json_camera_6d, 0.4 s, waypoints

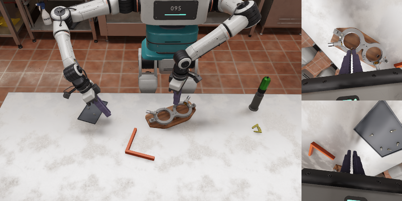R -206 59 1206, 46 67 58, -23 -54 81, 8. L 125 3 1225, -1 66 75, -45 67 -60, 6. Base. Camera 984, 0 -67 -74
{"right": {"position": [-0.206, 0.059, 1.206], "rotation": [-0.857, 0.505, 0.100, -0.225, -0.542, 0.810], "gripper": 0.008}, "left": {"position": [0.125, 0.003, 1.225], "rotation": [0.895, 0.341, -0.286, -0.445, 0.667, -0.597], "gripper": 0.006}, "base": [0.000, 0.000, 0.000]}

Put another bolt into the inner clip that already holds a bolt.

{"right": {"position": [-0.253, 0.056, 1.224], "rotation": [-0.901, 0.075, 0.428, 0.264, -0.689, 0.676], "gripper": 0.009}, "left": {"position": [0.125, 0.003, 1.225], "rotation": [0.895, 0.341, -0.287, -0.445, 0.667, -0.597], "gripper": 0.004}, "base": [0.000, 0.000, 0.000]}
